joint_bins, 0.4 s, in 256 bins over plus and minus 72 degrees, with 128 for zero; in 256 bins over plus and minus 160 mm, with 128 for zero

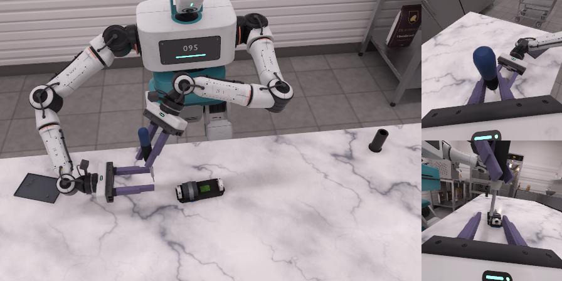R joints 50 59 -76 74 -11 73 -115, 455 -182 839, 1 100 -7, 100 -1 0, 61. L joints 81 4 -75 102 52 -74 45, 462 -185 950, 45 -54 -71, -77 -64 0, 30. Torso joints 275. Base. Camera 1164 -101 1821, -65 11 -76, 16 99 0

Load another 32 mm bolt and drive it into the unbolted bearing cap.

128 128 128 128 128 128 128 170 128 128 128 128 128 128 128 0 128 128 128 128
